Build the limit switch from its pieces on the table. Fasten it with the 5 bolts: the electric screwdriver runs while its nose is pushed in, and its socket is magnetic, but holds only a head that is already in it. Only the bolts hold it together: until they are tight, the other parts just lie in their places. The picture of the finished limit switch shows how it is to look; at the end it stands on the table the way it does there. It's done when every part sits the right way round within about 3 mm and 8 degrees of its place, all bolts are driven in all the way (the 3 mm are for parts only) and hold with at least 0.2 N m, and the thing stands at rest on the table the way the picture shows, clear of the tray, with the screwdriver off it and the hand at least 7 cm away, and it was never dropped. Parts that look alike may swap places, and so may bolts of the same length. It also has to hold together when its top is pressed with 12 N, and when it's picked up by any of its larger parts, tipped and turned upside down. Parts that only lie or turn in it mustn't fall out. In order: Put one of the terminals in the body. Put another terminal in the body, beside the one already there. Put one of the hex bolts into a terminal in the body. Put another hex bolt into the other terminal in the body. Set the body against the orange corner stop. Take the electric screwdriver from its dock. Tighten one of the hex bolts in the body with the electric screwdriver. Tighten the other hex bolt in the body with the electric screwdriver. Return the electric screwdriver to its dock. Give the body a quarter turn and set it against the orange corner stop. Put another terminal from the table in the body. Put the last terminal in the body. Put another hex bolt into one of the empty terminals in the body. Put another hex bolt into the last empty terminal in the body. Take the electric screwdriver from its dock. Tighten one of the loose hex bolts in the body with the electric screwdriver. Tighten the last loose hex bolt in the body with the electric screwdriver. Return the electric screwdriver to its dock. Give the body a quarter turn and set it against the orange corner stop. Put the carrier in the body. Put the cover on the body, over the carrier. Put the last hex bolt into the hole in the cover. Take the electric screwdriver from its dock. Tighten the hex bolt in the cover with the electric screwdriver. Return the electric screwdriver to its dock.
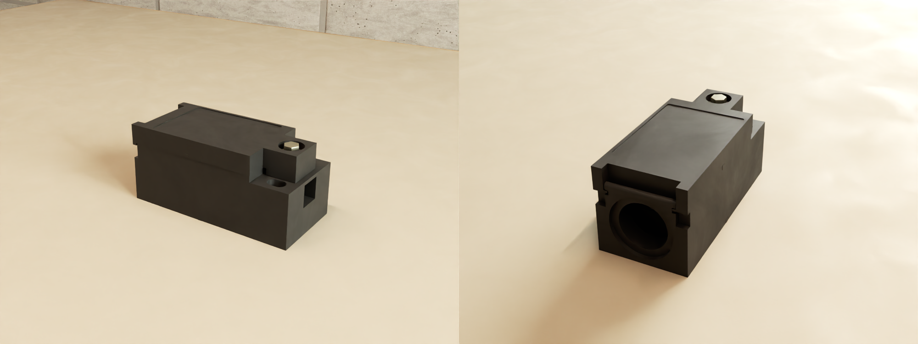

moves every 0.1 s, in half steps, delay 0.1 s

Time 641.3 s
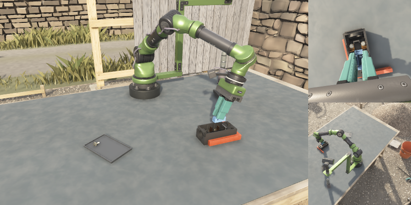C525 R555604433468594490471500596016e515526485

R499534496
R502520499500500500500
R501510502
hold
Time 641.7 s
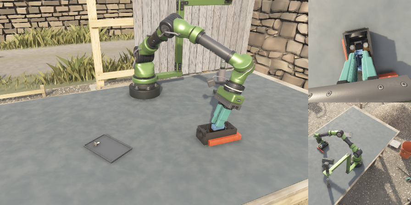C525 R555610433467594489469500595016e516529483

hold
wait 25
R500504500
R500510500
R500512500
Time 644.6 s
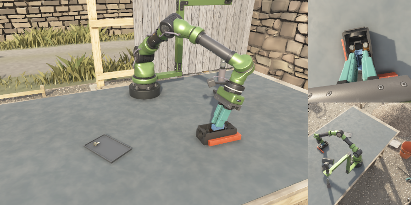C525 R555610433468594489469500595016e516529483

R500512500e496508493
R500512500
R499512498
R500512500
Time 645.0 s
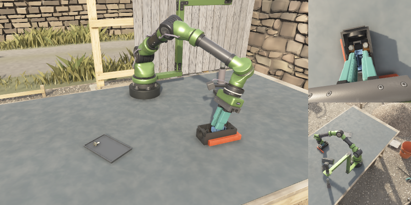C525 R555613433467594489469500595016e515530482

R500510500
hold
hold
hold
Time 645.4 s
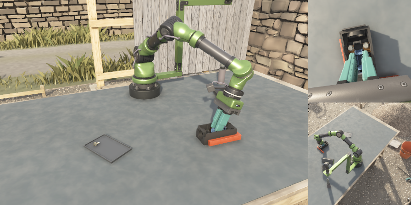C525 R555615433467594489469500595016e516531481

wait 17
R501502502500500500515
R501502502500500500507
R500502500
hold
hold
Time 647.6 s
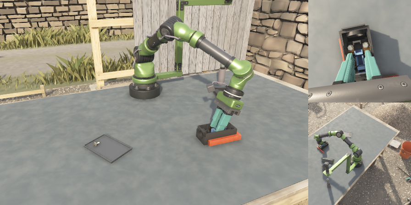C525 R555615433467594489469500595023e516531481

hold
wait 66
R500494500
R502478499
R503462500500502500500
